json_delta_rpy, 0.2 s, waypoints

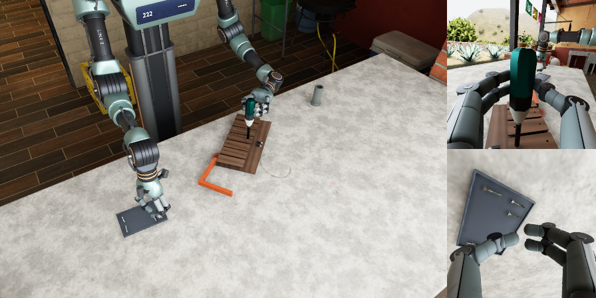R 601 -339 47, 18 -12 -98, 89 44 11, 6, tips 0 -12 129, 12 11 131, -12 11 131. L 460 143 168, 49 -87 8, -87 -49 1, 27, tips 0 23 145, 12 -21 146, -12 -21 146. Base. Camera 1252 -496 964, -59 39 -70, 55 84 0

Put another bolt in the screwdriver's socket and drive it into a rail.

{"right": {"position": {"x": 0.4, "y": 0.3, "z": -0.3}, "grip": 0.04, "thumb": {"thumb_x": 0.0, "thumb_y": -0.1, "thumb_z": -0.1}, "index": {"index_x": 0.0, "index_y": 0.1, "index_z": -0.1}, "middle": {"middle_x": 0.0, "middle_y": 0.1, "middle_z": -0.1}}, "left": {"position": {"x": -0.6, "y": 0.7, "z": -5.4}, "rotation": {"roll": 0.4, "pitch": 0.4, "yaw": 0.0}, "grip": 0.10, "thumb": {"thumb_x": 0.0, "thumb_y": -26.4, "thumb_z": -11.3}, "index": {"index_x": 0.0, "index_y": 23.6, "index_z": -9.8}, "middle": {"middle_x": 0.0, "middle_y": 21.5, "middle_z": -8.8}}}
